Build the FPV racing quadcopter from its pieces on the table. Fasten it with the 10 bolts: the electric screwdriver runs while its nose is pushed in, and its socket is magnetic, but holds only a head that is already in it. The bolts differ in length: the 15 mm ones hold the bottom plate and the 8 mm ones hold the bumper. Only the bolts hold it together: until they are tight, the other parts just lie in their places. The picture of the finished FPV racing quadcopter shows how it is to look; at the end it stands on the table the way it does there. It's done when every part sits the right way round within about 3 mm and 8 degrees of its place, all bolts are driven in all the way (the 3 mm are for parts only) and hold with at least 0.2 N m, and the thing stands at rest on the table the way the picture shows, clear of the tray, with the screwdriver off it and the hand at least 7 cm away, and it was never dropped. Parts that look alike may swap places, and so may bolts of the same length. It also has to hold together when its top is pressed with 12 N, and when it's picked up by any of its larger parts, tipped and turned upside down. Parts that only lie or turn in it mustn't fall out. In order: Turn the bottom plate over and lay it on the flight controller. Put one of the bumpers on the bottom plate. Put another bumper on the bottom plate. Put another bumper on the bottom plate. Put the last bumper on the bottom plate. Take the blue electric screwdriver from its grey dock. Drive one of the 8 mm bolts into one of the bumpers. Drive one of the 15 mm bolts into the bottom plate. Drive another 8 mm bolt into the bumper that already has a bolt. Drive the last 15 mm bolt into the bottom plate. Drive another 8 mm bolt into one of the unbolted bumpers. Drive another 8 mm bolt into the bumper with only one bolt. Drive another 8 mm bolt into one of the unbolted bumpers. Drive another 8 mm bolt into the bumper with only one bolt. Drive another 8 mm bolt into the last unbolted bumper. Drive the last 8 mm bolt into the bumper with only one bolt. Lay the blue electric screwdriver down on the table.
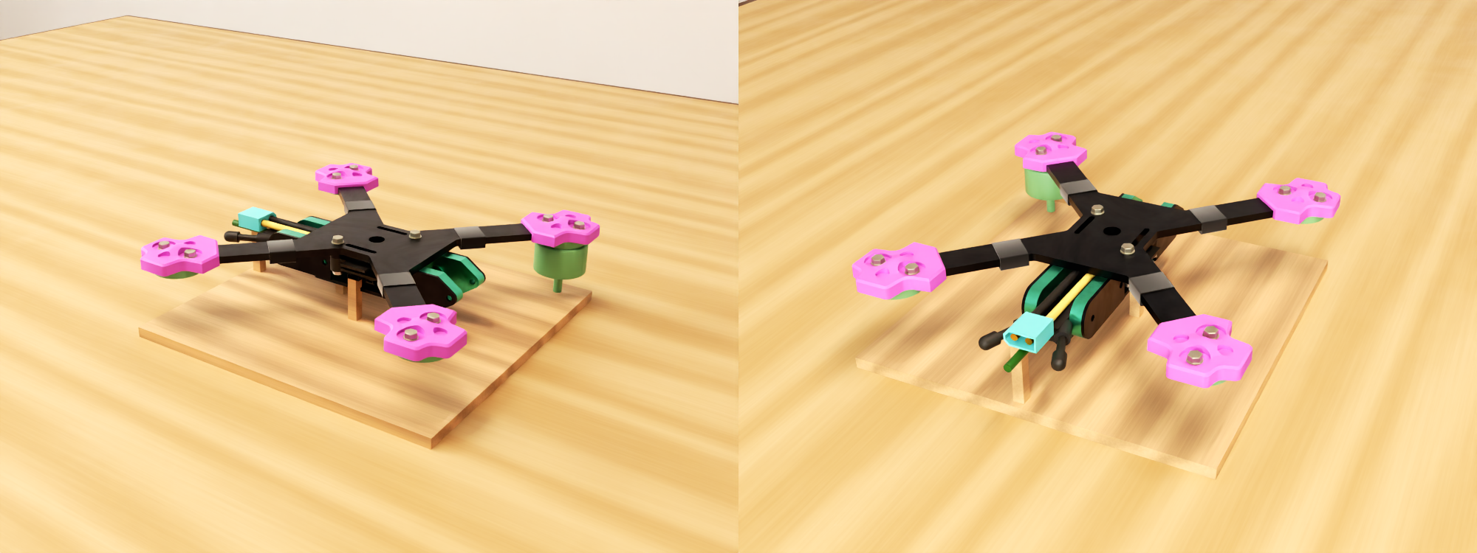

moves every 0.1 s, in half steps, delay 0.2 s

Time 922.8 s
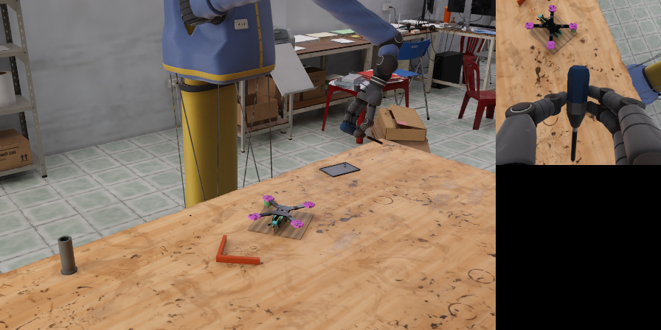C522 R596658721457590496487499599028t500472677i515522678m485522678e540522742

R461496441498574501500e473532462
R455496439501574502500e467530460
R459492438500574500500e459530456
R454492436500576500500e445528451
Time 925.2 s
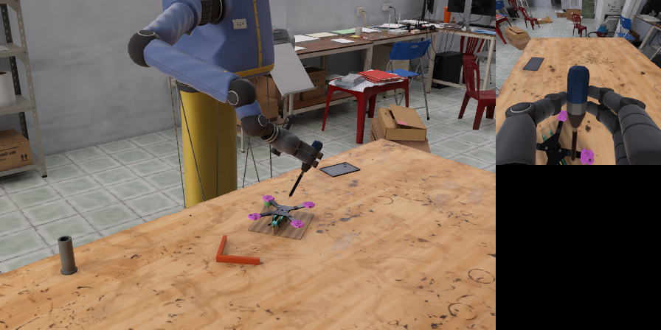C522 R549658655575553540547501412028t500472677i515522678m485522678e411580705

R481496485507530477500
R483498484505530478500
R482500486504528476500
R485502487502528477500
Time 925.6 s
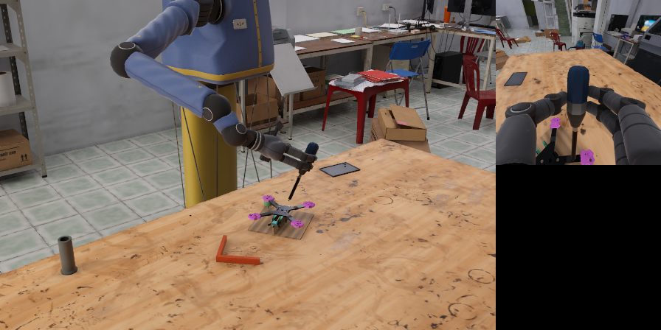C522 R545658649590538523524501403028t500472677i515522678m485522678e395590713

R486504489502528477500e454542533
R486504489501528475500
R485504487500530473500
R487506486499532474500
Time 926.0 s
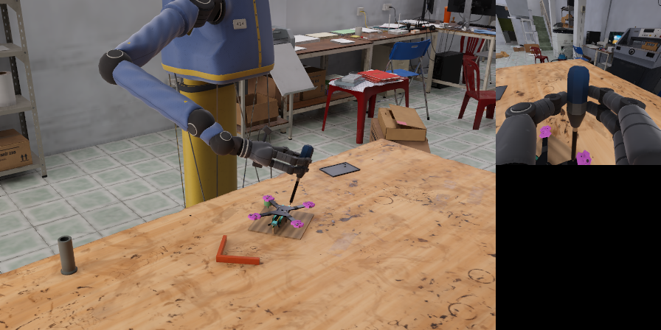C522 R542658645597525507507500400028t500472677i515522678m485522678e384598720

R489508487497532475500
R493514495497530475500
R496520502497526479500
R500524504497518484500
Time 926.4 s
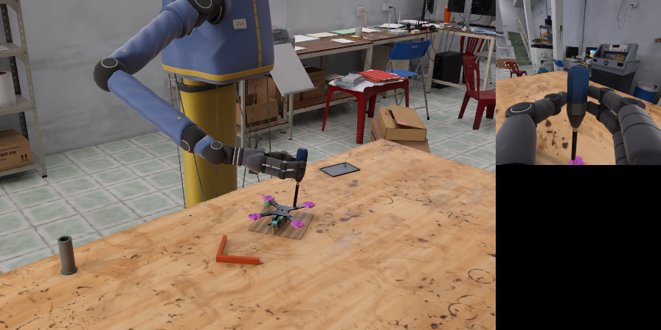C522 R539661641598507483483500401028t500472677i515522678m485522678e378607726

R503524505497512490500e516540510
R504526505497506495500
R503520505
hold
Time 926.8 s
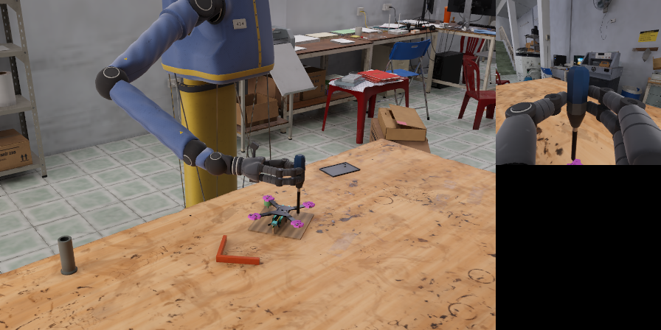C522 R539666640597501476476500403028t500472677i515522678m485522678e379614729

hold
R502496504
hold
hold
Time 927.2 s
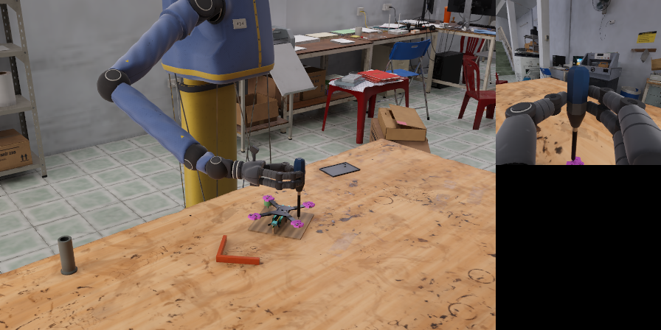C522 R539668641597501476476499403028t500472677i515522678m485522678e380615729

hold
hold
hold
hold
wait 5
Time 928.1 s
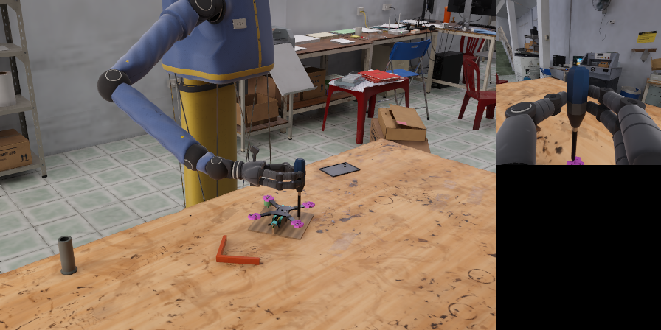C522 R539668641597501476476499403028t500472677i515522678m485522678e380616729

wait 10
R502496504
R504502505501500502500
R504506505502500504500
R502504504
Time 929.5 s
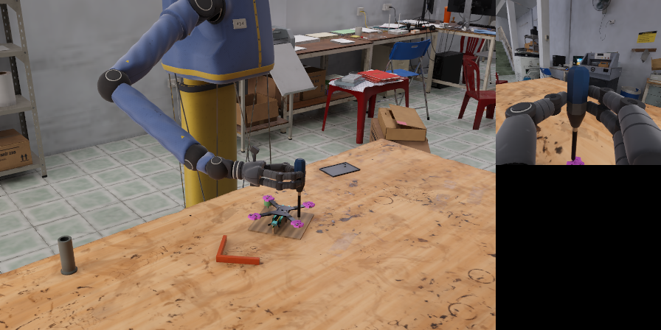C522 R539668641597501476476499403028t500472677i515522678m485522678e380616729

R501502502
hold
hold
R500494504
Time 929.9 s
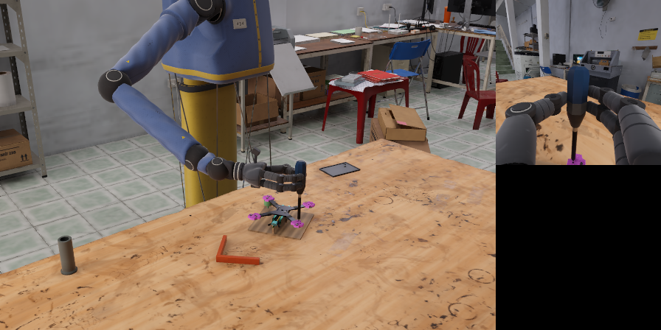C522 R540670641597502476476500403028t500472677i515522678m485522678e381616729

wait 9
R499496503
R499498503
R499500503
hold
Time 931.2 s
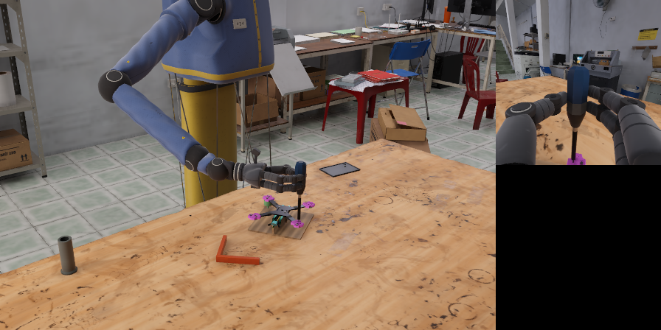C522 R539671641597502476476500403028t500472677i515522678m485522678e381616729

hold
R501496502
R501498502
hold
hold
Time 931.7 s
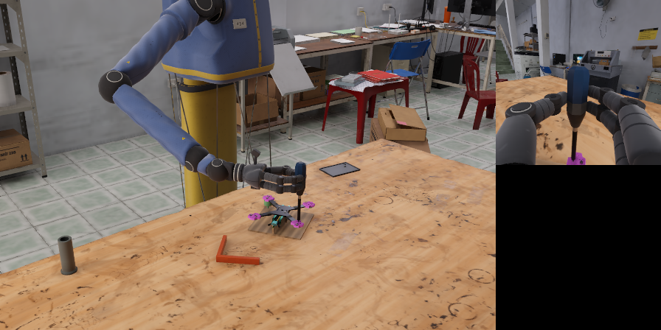C522 R539671641597502476476500403028t500472677i515522678m485522678e381617729

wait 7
R500494504
hold
R499498503
R499506503
R500512504
R502514504
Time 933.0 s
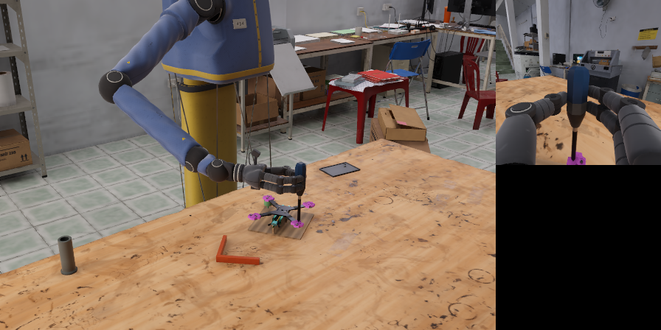C522 R539672641597502476476500403028t500472677i515522678m485522678e381617729

R499514503
R499508503
hold
hold
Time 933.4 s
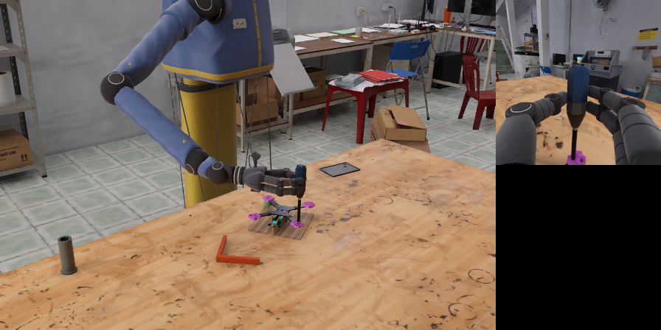C522 R539673641597502476476499403028t500472677i515522678m485522678e382619730

R500508504
hold
R500506504501500502500
hold
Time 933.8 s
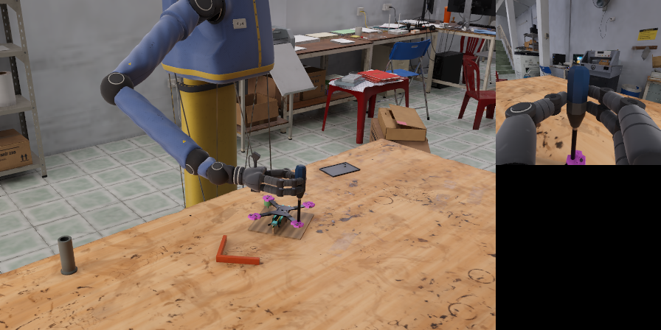C522 R540673640597502476476500403028t500472677i515522678m485522678e382619730

hold
hold
hold
R499506507
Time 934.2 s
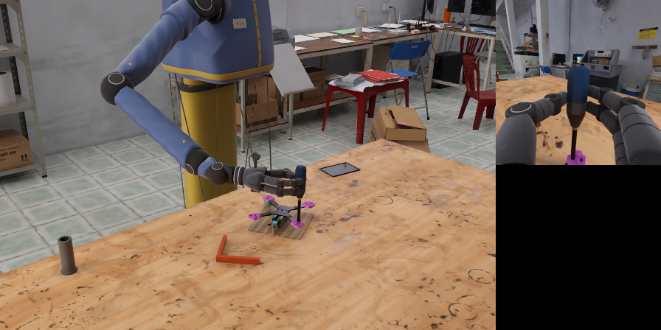C522 R540674640597502476476500403028t500472677i515522678m485522678e382619729

hold
hold
R500506504
hold
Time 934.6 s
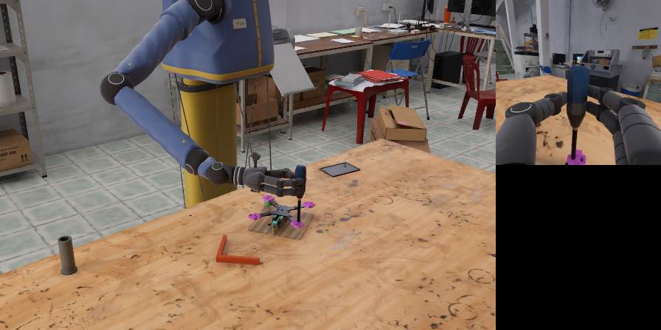C522 R540674641597502476476500403028t500472677i515522678m485522678e382619730

hold
R500506504
hold
R498508505
